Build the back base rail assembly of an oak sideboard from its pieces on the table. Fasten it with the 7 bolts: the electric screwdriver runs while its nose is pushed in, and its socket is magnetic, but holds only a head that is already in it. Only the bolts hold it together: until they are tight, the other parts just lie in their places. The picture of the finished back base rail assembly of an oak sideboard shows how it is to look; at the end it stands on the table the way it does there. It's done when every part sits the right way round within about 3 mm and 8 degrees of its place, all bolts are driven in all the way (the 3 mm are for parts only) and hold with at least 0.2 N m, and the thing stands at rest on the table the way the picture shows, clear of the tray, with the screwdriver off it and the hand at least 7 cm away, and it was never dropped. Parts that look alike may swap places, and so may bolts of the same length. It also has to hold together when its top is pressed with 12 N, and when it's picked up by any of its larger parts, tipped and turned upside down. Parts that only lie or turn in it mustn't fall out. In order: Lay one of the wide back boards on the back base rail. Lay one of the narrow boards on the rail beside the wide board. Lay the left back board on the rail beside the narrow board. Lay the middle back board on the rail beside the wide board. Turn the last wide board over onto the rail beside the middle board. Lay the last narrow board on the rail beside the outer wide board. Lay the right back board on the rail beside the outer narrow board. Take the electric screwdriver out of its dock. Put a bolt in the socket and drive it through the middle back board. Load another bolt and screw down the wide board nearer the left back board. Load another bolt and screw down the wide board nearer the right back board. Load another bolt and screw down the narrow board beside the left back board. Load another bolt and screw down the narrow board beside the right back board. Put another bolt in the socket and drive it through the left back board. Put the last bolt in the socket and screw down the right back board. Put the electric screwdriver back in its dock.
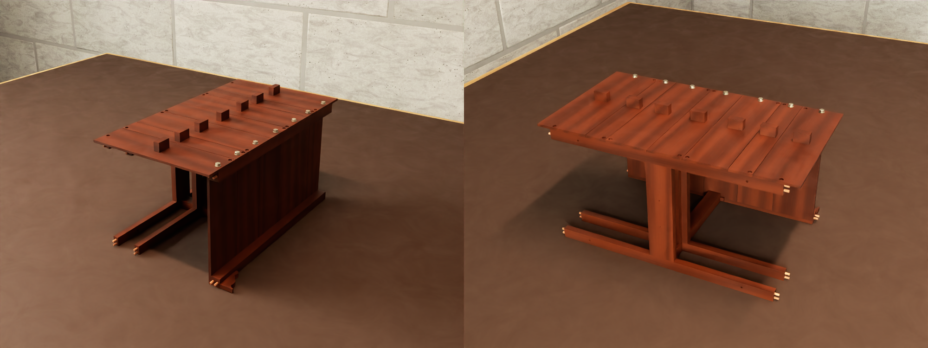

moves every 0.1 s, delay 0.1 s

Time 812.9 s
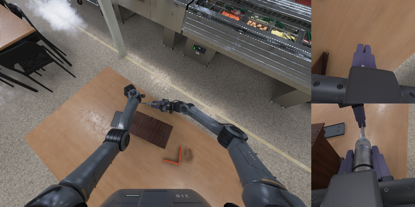C568 R491698325410537523525500597034e585625257 L450713339501600504524496597002e451630255 E500568

R498499500
R499500501
R499500501
hold
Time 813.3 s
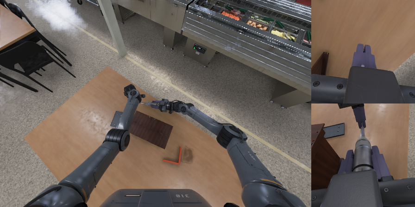C568 R490698325410537523525500597034e584625258 L450713339501600504524496597002e451630255 E500568

R499499500
hold
hold
R499499501500500501500
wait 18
R498500500
R497500501
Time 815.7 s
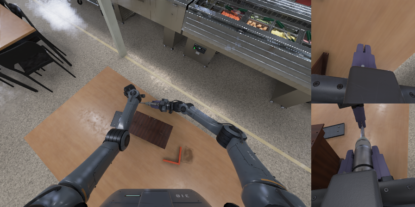C568 R490698325410537523525500597034e584625258 L449713339501600504524496597002e451630255 E500568

R496501501
R495501501
R495501501
R495500501
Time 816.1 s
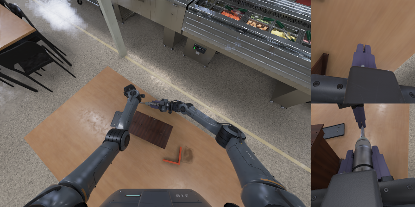C568 R490698325410536523525500597034e583626258 L449713339500600504524496597002e451630255 E500568

R497499501
R499498501
R500498500e502497501
R500498499
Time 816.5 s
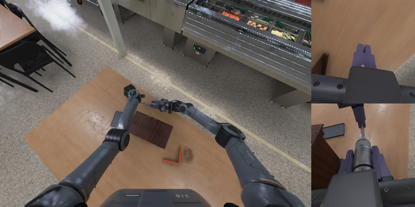C568 R490698325410537523525500597034e583625258 L449713339500600504524496597002e451630255 E500568

hold
hold
hold
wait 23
R497500501
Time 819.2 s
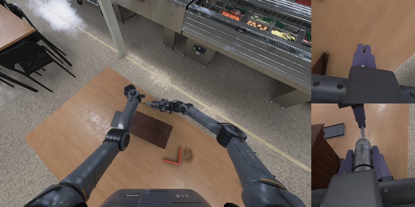C568 R490698325410537523525500597034e584625258 L449713339501600504524496597002e451630255 E500568

R495500501
R494501501
R495500502
hold
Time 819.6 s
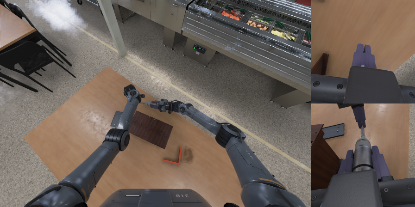C568 R489699325410536523525500597034e583625258 L449713339500600504524496597002e451630255 E500568

hold
R498498500 L504500500
R500498499
R500498499
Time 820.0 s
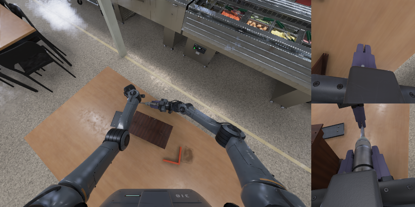C568 R489699325410537523525500597034e583625258 L449713340501600504524496597002e451630255 E500568

R500498500 L502500499
R499498500
hold
hold
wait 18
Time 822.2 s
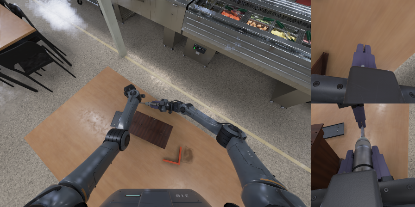C568 R490698325410537523525500597034e583625258 L450713339501600504524496597002e451630255 E500568

hold
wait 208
L501500500500500500514
L501500500500500500507
hold
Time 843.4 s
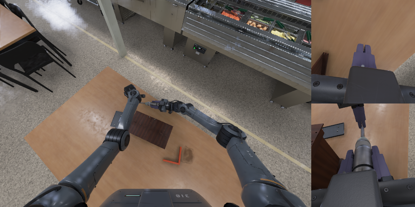C568 R490698325410537523525500597034e583625258 L449713339501600504524496597002e451630255 E500568

hold
hold
hold
hold
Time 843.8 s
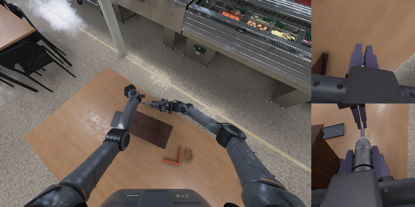C568 R490698325410537524525500597034e583625258 L450713339501600504524496597008e451630255 E500568

hold
R500499500 L500499500
R503498500 L499495500
R506497499 L497491500
R511496498 L496489501
R513495497 L497490501
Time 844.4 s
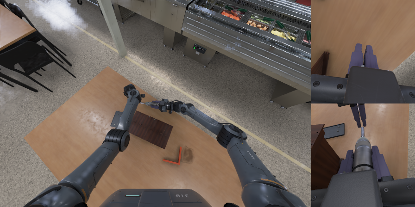C568 R491697325410536523525500597034e586625258 L449711339501600504524496597008e450631254 E500568

R513496497 L499494501
R509496498
R506494499500498502500
R505490498500496503500
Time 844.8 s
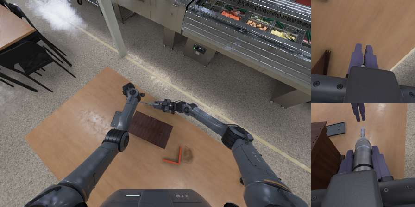C568 R496696324410536523525500597034e589624256 L449708339501600504524496597008e450631254 E500568

R508484498500493505500
R511477497500490508500
R513470497500488510500
R515466495500486510500 L499499500
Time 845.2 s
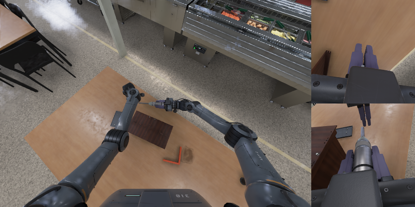C569 R500690323405529513515502599034e592621259 L448708339501600504524496597008e450631254 E500568

R516463493500485509500 L496498501500502500500
R518463492500484508500 L493496501501504500500
R520463491500483507500 L486492500503508501500
R521463489500483505500 L480488499504512502500
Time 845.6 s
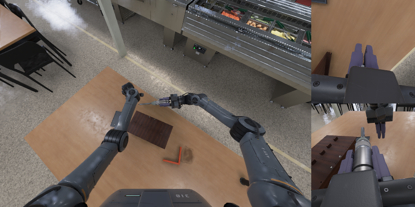C568 R508673320402515489489503599034e595609267 L446707340501600505528495596008e447633252 E500568

R522465486500484501500 L477485500505514503500
R522468485500485497500 L478483501506516504500
R521471485500488492500 L482482498506517504500
R518476484500491488500 L486481494506517504500
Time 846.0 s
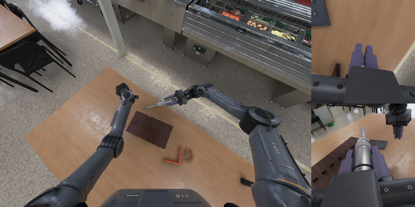C568 R517660315406515468468503595034e598599271 L438701339498599512547490588008e441637247 E500568

R514481485500494486500 L493481490506516504500
R510485486500496484500 L501480487506516504500
R507488487500499483500 L510479483506516504500
R505488488500501482500e515476495 L518480478506515504500
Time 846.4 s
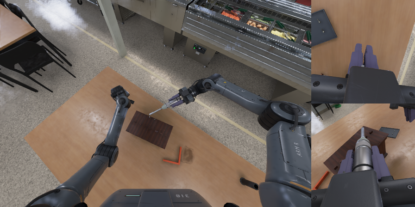C568 R523651309415534460461510591034e606585272 L435692335496597522568486572008e434643236 E500568

R503489489501502483500 L526483473505515503500
R501489492502502483500 L531485471505514503500
R498489493502503484500 L534488471505514502500
R493488494503504484500 L535492472505514501500
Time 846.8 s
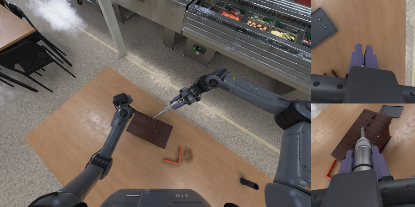C568 R524645304429560464468519593034e612574269 L447684322497595532585485551008e424647221 E500568

R490489494504504485500 L536495472505514500500
R486488496506504486500 L534497471505514500500
R483490498508505487500 L532498470506515499500
R481492499509506488500 L530499470506515499500
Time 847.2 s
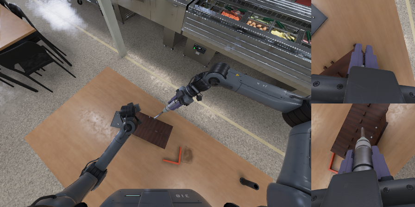C568 R520641301441576472478518596033e611570271 L461682311503592539593483533008e421647213 E500568

R482495497508507489500e487488510 L529500471506516499500
R484497497508508489500 L525500475507516499500e503501464
R487499494506508489500e482490513 L524502476507516500500
R489502491503509488500 L521503479507516501500e496504473
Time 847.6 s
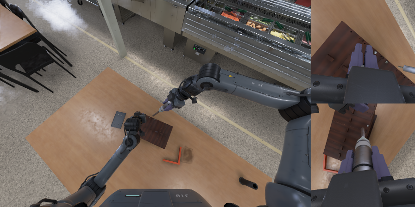C568 R516642300454588490492507599034e610569274 L479684300515588545598480506008e425650200 E500568

R492499492502510487500e474486515 L524500484508516501500
R496502491500510486500 L525504487507515503500e486505500
R496499492500509486500e467484515 L526504492507513505500
R498505489499509485500e464482514 L522510497507511507500e488508524
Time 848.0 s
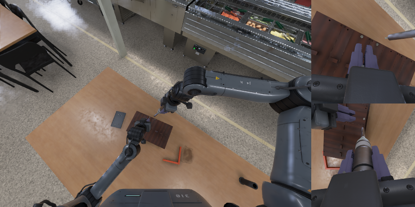C569 R512642296474597499510504599034e596563282 L490686291524583550596485478008e420649195 E500568

R498504491499509486500e461477512 L520512500505509507500
R500510491498508486500e460482510 L515518501503506506500e503506515
R499510494499507489500e464483507 L509514502502503503500
R500513494499505491500e471488504 L503511501e502503501
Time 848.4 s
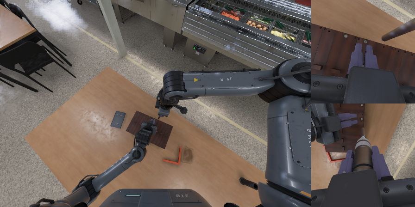C569 R506642291493600499521503598034e578553287 L493688290522581554595495469008e417647199 E500568

R500509496500503495500e481491502 L501505500500501500500
R500507498e490495500
R500503500
hold
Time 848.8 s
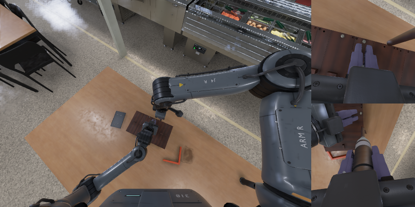C569 R505647289502600498526501597034e569550288 L494691290522581554594496467008e417648199 E500568

hold
R500499500500500499500
hold
hold
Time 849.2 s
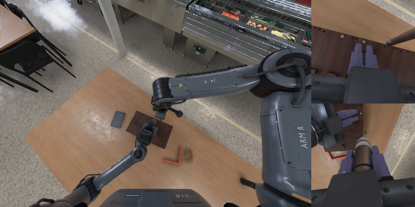C568 R506647289502600498526501597034e569549288 L494691290522581554594496467008e417647199 E500568

hold
hold
hold
hold
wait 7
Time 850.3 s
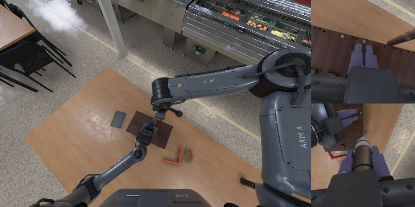C568 R505647289503600498526501597034e569549288 L494691290522581554594496467008e417647199 E500568

hold
hold
hold
hold
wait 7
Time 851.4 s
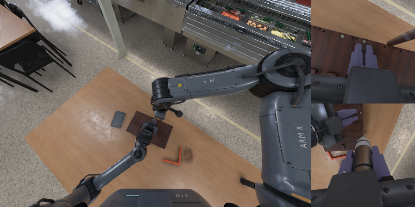C568 R505647289503600498526501597034e569549288 L494691290522581554594496467008e417647199 E500568

hold
hold
hold
hold
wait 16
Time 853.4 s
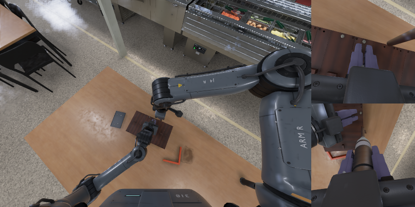C568 R505647289503600498526501597034e569549288 L494691290522581554594496467008e417647199 E500568

hold
hold
hold
hold
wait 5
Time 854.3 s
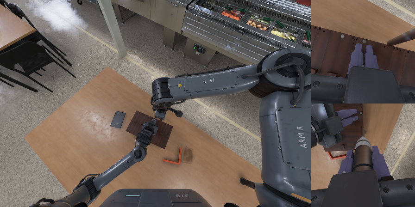C568 R505647289503600498526501597034e569549288 L494691290522581554594496467008e417647199 E500568

hold
hold
hold
hold
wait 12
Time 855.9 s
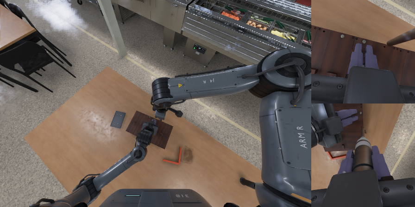C568 R505647289503600498526501597034e569549288 L494691290522581554594496467008e417647199 E500568

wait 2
R499501499
R498504498
R498505498
R499505499
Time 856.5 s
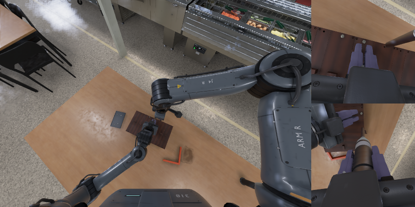C568 R505648288503600498526501597034e568550288 L494691290522581554594496467008e417647199 E500568

R500503500
R500501501
hold
hold
R500500500
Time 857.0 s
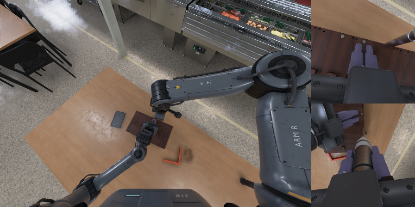C568 R505649288503600498526501597034e568551288 L494691290522581554594496467008e417647199 E500568

hold
R500500500
hold
R501500500
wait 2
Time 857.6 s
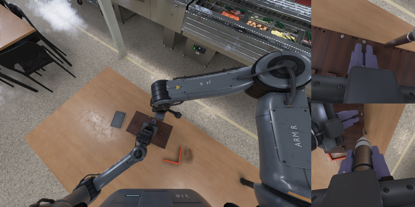C568 R505650288503600498526501597034e568551288 L494691290522581554594496467008e417647199 E500568

R500501499
hold
R500502500
hold
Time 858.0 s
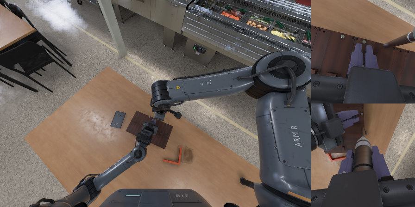C568 R505650288503600498526501597034e568551288 L494691290522581554594496467008e417647199 E500568

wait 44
R500500500
R501499500
R501499500
R501497500
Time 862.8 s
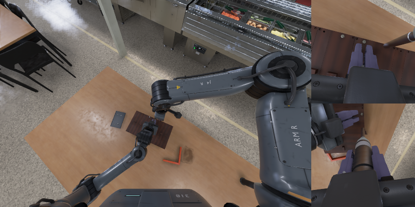C568 R505650288502600498526501597034e568551288 L494691290522581554594496467008e417647199 E500568

hold
hold
R500500500
R499500500
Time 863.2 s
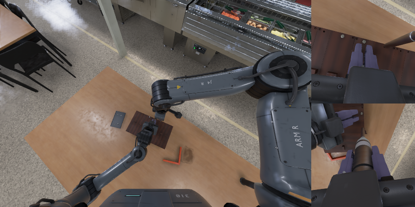C568 R505649288503600498526501597034e568551288 L494691290522581554594496467008e417647199 E500568

R499500500
hold
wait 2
R500500500
hold
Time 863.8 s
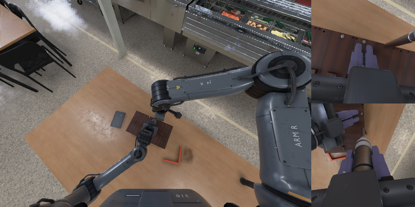C568 R505650288503600498526501597034e568551288 L494691290522581554594496467008e417647199 E500568

hold
R500500500
hold
R500500500
hold
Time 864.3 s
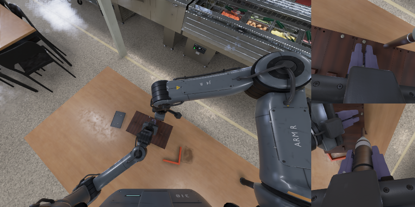C568 R505650288503600498526501597034e568552288 L494691290522581554594496467008e417647199 E500568

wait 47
L501501500
L501503499
R500500500 L500504500
L500505500
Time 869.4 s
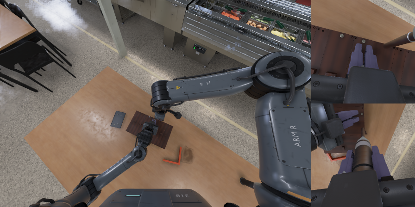C568 R505650288503600498526501597034e568552288 L494692290522581554594496467008e417647198 E500568

R500501500 L500504500
R500502500 L500503500
R500503500 L499502501
R500503500 L499503501
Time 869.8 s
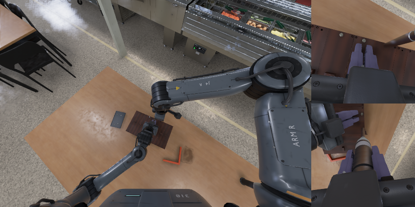C568 R505651288503600498526501597034e568552288 L494693290522581554594496467008e418647198 E500568

R500504499
R500504499 L499503500
R500504499
R500504499
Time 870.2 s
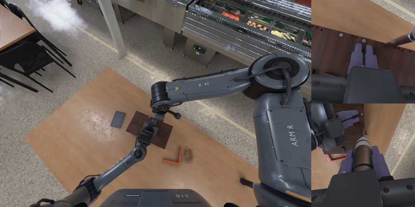C568 R505652288503600498526501597034e567553288 L494693290522581554594496467007e418647198 E500568

R500504500
hold
hold
R500504499500500501500
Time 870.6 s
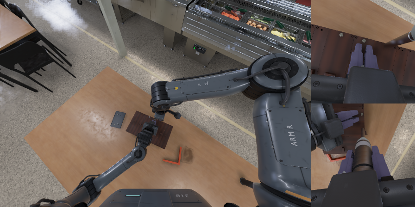C568 R505652288503600498526501597034e567553288 L494693290523581554594496467007e417647198 E500568

hold
hold
hold
hold
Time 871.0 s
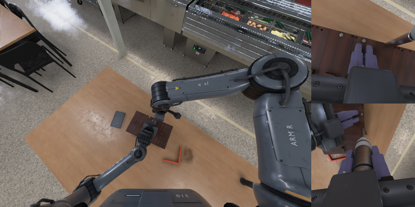C568 R505652288503600498526501597034e567553288 L494693290522581554594496467007e417647198 E500568

hold
hold
hold
R500503500
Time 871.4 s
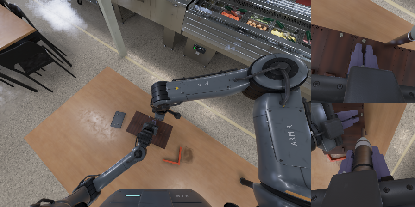C568 R505652288503600498526501597034e567553288 L494693290522581554594496467007e417647198 E500568

R500504500
hold
hold
R499503499
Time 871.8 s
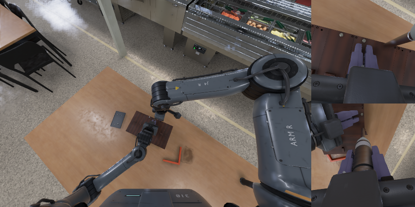C568 R505653288503600497526502597034e567553288 L494693290522581554594496467007e417647198 E500568

hold
hold
R500503500
hold
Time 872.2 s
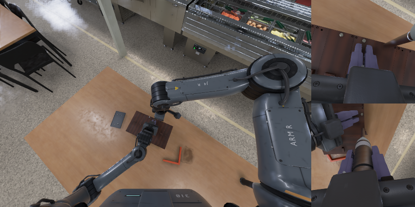C568 R505653288503600498526502597034e567553289 L494693290522581554594496467007e417647198 E500568

hold
hold
R500504499
hold
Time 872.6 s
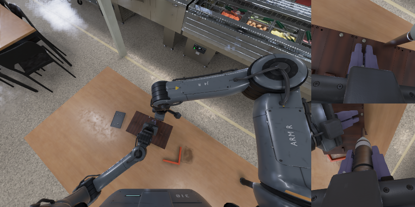C568 R505653288503600497526502597034e567554289 L494693290522581554594496467007e417647198 E500568

hold
hold
hold
R500504500
